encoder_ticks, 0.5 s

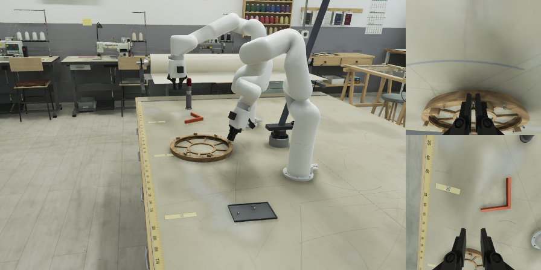R joints 27 -12 -39 126 -8 63 68, 469 -431 231, 0 0 -100, -97 -25 0, 24. L joints 11 19 60 139 -60 45 -50, 243 -42 47, 36 6 -93, -20 98 -1, 6. Camera 728 1462 645, -20 -91 -35, -98 21 2
2356,1912,1609,3486,1956,2766,2822,24,2179,2263,2727,3630,1364,2556,1482,6

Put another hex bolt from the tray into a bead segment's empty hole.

2356,1913,1609,3486,1956,2766,2822,24,2185,2270,2719,3629,1354,2556,1489,0
